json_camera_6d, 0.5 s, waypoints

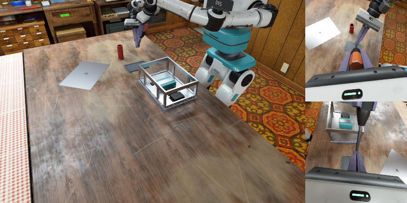R -97 -363 1355, 12 99 -3, -95 11 -29, 2. L -58 -403 1215, -24 34 91, 66 -62 41, 34. Base. Camera 1522, 0 -76 -65
{"right": {"position": [-0.097, -0.363, 1.355], "rotation": [0.283, -0.064, -0.957, -0.951, 0.108, -0.289], "gripper": 0.002}, "left": {"position": [-0.058, -0.403, 1.215], "rotation": [-0.708, -0.702, 0.079, 0.665, -0.625, 0.410], "gripper": 0.034}, "base": [0.000, 0.000, 0.000]}

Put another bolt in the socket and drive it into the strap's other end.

{"right": {"position": [-0.097, -0.363, 1.356], "rotation": [0.283, -0.064, -0.957, -0.951, 0.108, -0.289], "gripper": 0.017}, "left": {"position": [-0.058, -0.404, 1.214], "rotation": [-0.707, -0.703, 0.076, 0.665, -0.625, 0.408], "gripper": 0.024}, "base": [0.000, 0.000, 0.000]}
